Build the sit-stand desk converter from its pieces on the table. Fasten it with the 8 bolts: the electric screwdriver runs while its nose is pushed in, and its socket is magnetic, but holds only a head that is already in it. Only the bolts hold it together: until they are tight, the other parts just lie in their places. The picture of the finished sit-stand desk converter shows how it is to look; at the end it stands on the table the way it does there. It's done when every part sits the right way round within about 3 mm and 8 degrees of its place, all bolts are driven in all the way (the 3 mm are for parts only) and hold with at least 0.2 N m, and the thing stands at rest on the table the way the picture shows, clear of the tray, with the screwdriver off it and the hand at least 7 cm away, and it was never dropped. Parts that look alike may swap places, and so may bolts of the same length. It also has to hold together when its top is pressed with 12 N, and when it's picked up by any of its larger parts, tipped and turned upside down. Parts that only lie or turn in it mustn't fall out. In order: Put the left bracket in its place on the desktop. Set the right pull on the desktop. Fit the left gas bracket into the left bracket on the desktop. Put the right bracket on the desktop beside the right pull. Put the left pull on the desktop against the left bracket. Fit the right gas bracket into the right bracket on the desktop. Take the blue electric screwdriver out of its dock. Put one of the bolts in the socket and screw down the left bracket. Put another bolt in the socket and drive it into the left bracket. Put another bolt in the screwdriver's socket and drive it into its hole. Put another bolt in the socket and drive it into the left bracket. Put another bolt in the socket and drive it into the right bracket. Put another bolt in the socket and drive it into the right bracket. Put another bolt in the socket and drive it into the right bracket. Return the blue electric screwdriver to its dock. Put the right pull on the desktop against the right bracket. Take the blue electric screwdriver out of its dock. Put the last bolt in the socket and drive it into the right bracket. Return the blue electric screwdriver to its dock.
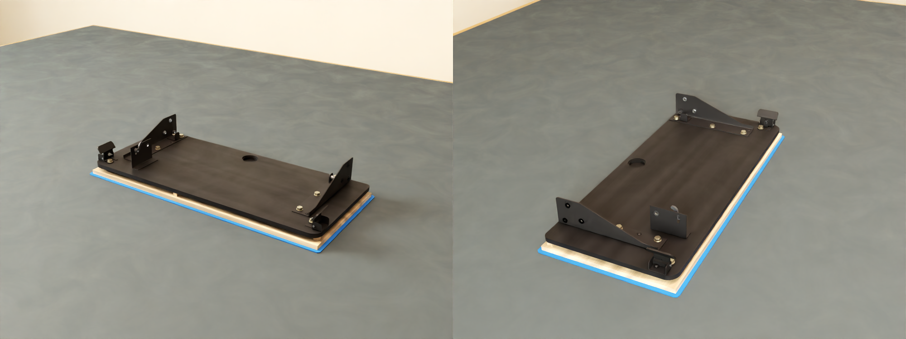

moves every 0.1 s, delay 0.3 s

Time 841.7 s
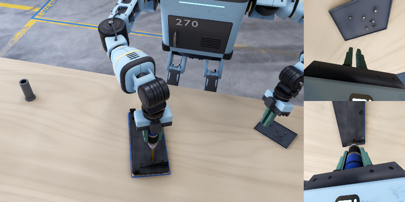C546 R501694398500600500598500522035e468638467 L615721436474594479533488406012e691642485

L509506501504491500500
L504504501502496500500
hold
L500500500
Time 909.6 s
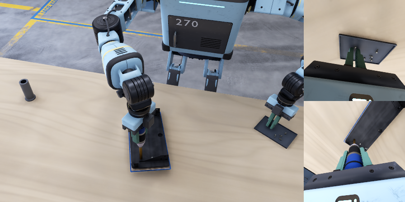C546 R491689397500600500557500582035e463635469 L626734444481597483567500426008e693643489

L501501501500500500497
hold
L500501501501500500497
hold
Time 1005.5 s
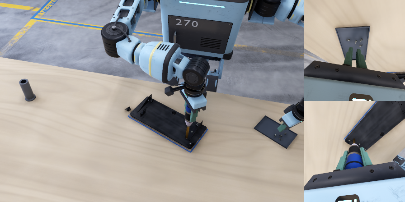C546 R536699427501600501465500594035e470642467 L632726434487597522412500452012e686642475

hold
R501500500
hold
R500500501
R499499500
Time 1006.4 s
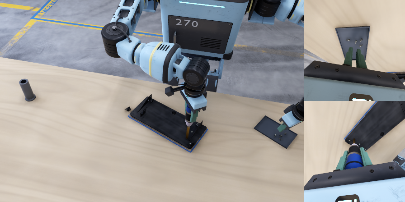C546 R536699427501600501465500594035e470642467 L632726434487597522412500452012e686642475

hold
R501500501
R500500501
R499500501
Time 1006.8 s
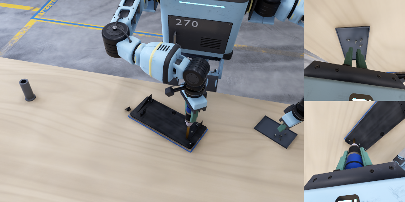C546 R536699427501600501465499594035e470642467 L632726434487597522412500452012e686642475

R498500500500497500500
R499500499500490500500
R499500499500485500500
R500500499500483500500
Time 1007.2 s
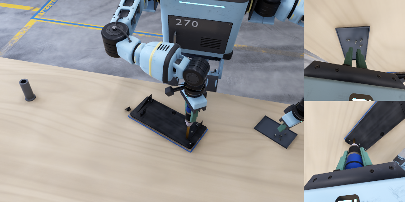C546 R536699427501600501465500594035e470642467 L632726434487597522412500452012e686642475

R501500499500482501500
R501500500500481501500
R500500500499482500500
R500500500499482499500
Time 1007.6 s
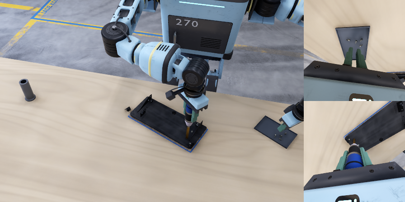C546 R536699427501600502441499581035e470641467 L632726434487597522412500452012e686642475

R500500500500482500500
R500500500500482500500
R500500500500482500500
R500500500500482500500
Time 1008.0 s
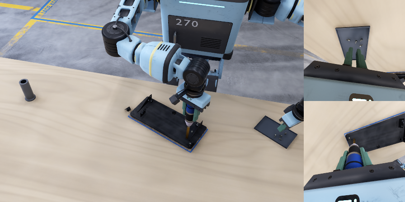C546 R536699427501600502421500561035e470641467 L632726434487597522412500452012e686642475

R500500500500482500500
R500500500500482500500
R500500500500483500500
R500499500500482500500
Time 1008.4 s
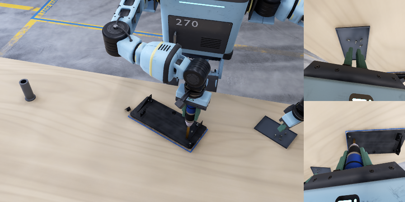C546 R536699427500600502408500540035e471641467 L632726434487597522412500452012e686642475

R500499500500482500500
R500499500500482500500
R500500500500486500500
R500500500500496500500
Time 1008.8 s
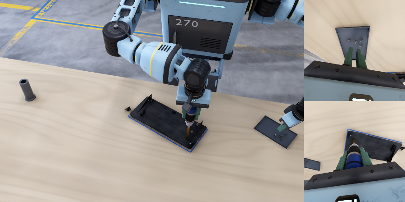C546 R536699427500600502401500514035e471640467 L632726434487597522412500452012e686642475

R500501500500504500500
hold
hold
hold
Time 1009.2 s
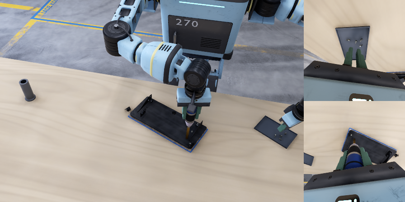C546 R536699427500600502400500501035e471640467 L632726434487597522412500452012e686642475

hold
hold
hold
hold
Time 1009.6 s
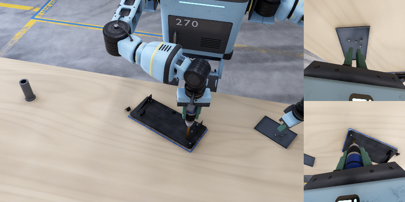C546 R536699427500600502400500502035e471640467 L632726434487597522412500452012e686642475

hold
hold
hold
hold
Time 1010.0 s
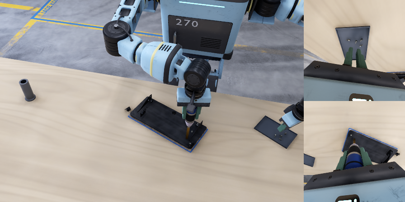C546 R536699427500600502400500502035e471640467 L632726434487597522412500452012e686642475

hold
hold
hold
hold
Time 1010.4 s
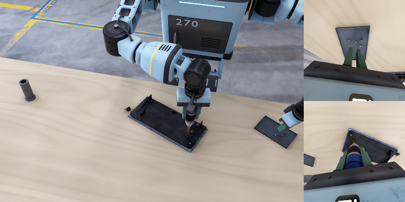C546 R536699427500600502400500502035e471640467 L632726434487597522412500452012e686642475

hold
hold
hold
hold
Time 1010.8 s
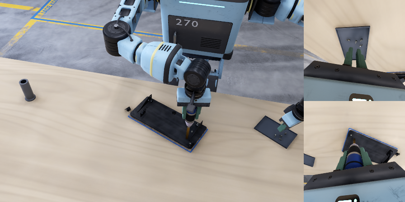C546 R536699427500600502400500502035e471640467 L632726434487597522412500452012e686642475

hold
hold
hold
hold
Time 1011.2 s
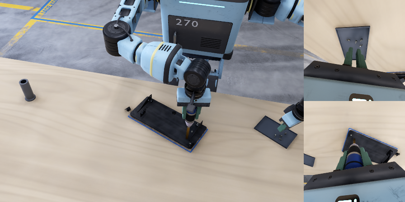C546 R536699427500600502400500502035e471640467 L632726434487597522412500452012e686642475

R500500500
R500499499
R500498499
R501498499
R501499500
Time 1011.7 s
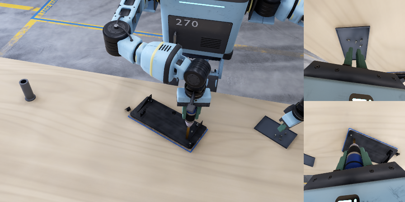C546 R536699427500600502400500502035e471640467 L632726434487597522412500452012e686642475

hold
R500500500
R499500500
R499501500
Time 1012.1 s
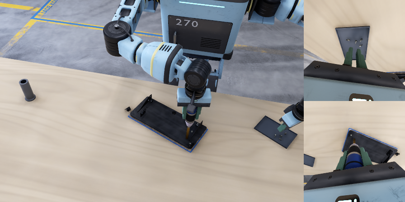C546 R536699427499600502400499502035e471640467 L632726434487597522412500452012e686642475

R500501499
R501500499
hold
R501500500
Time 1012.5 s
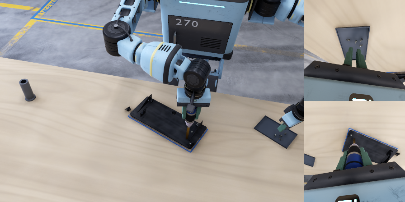C546 R536699427500600502400500502035e471640467 L632726434487597522412500452012e686642475

hold
R500499501
R499499501
R499500500500505500500
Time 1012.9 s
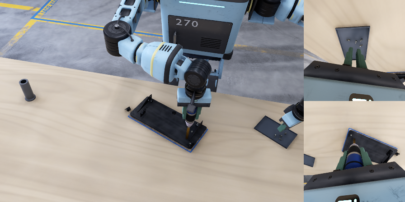C546 R536699427499600502400499502035e472640467 L632726434487597522412500452012e686642475

R499500499500512500500
R500500499500516500500
R500500499500518500500
R501500499499518501500
